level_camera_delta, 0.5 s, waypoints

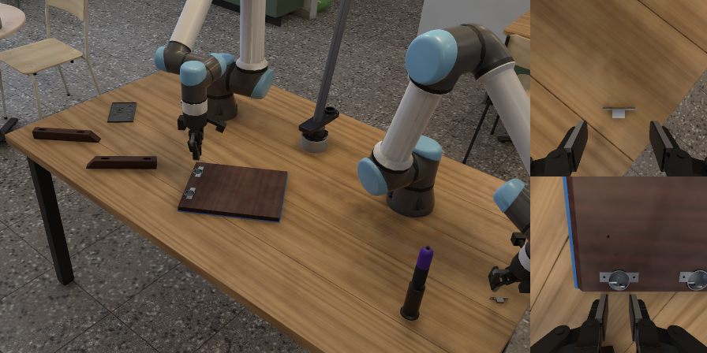R -180 1008 1523, 1 100 0, -13 0 -99, 22. L 652 1030 989, 1 94 35, 100 0 -2, 63. Camera 1866, 2 59 81, 100 -4 0

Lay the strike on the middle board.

L500547518500500500500
